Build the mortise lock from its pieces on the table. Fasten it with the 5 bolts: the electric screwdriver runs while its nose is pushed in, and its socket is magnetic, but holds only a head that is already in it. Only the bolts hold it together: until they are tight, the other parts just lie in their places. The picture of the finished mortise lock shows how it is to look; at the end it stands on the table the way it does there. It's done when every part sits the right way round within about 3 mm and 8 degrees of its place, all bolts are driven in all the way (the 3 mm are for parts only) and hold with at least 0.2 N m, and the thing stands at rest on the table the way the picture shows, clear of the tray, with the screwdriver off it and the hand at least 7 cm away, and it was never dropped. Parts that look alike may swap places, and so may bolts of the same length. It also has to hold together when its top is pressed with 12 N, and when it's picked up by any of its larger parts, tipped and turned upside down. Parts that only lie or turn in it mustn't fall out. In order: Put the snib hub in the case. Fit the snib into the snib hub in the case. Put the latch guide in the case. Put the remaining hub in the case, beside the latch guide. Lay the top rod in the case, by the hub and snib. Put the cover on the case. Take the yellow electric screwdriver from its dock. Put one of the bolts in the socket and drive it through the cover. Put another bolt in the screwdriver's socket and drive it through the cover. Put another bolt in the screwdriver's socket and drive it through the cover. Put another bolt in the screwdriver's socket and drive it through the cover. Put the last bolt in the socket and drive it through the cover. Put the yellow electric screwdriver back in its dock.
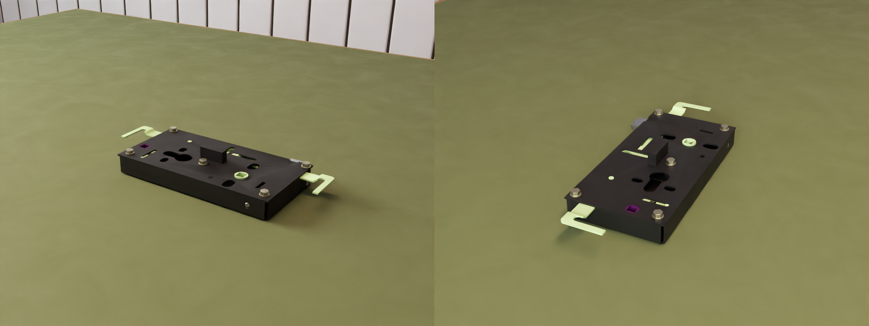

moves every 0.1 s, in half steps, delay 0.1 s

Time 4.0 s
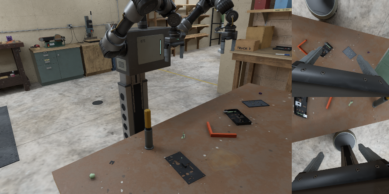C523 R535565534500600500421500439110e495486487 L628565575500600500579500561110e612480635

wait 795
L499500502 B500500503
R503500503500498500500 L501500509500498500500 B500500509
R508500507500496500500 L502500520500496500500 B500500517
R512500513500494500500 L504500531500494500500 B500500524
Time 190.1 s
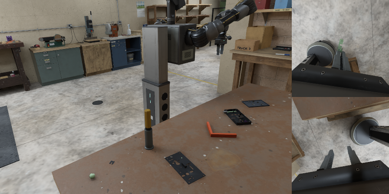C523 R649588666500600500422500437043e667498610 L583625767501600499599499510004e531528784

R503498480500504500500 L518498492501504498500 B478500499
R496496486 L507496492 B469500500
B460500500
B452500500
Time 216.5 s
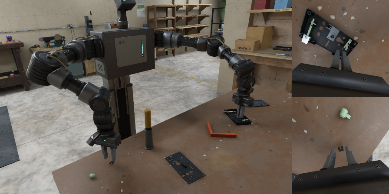C523 R449650424500600500406500535031e401543424 L629646504500600500541500409007e599550551

hold
hold
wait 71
R500502500
R500508500
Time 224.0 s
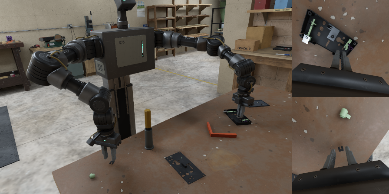C523 R449650424500600500406500535031e401543424 L629646504500600500541500409007e599550551

R502516501
R501524503
R501526503
R500520500
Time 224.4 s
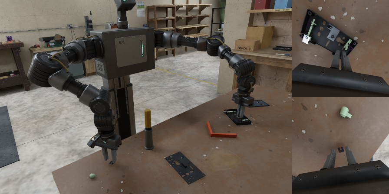C523 R449654424500600500406500535031e402546423 L629646504500600500541500409007e599550551

R498514499
R500512500
R500510500
hold
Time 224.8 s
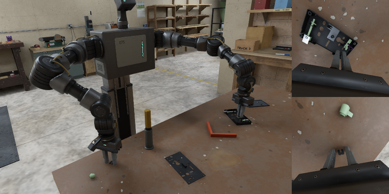C523 R449657424500600500406500535031e403548424 L629646504500600500541500409007e599550551

hold
hold
hold
hold
hold
hold
hold
R500502500
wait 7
R500502500500500500497
hold
hold
R500502500500500500497
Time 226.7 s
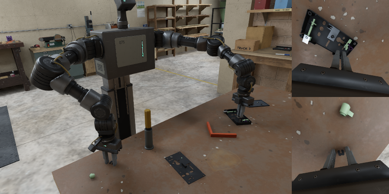C523 R449657424500600500406500535030e403548424 L629646504500600500541500409007e599550551

R500502500500500500497
R500502500500500500497
R500502500500500500497
R500502500500500500497
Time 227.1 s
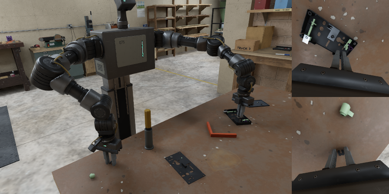C523 R449657424500600500406500535023e403548424 L629646504500600500541500409007e599550551

hold
R500502500500500500497
hold
R500502500500500500497
